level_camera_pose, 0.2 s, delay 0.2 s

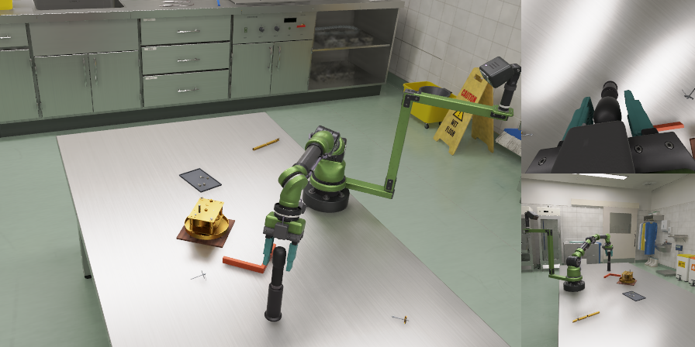R 104 892 1110, -10 96 -27, -95 -1 31, 50. Camera 1079, 3 50 87, 100 -7 0
R526723527490596473405499531050

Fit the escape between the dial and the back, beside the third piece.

R526718529
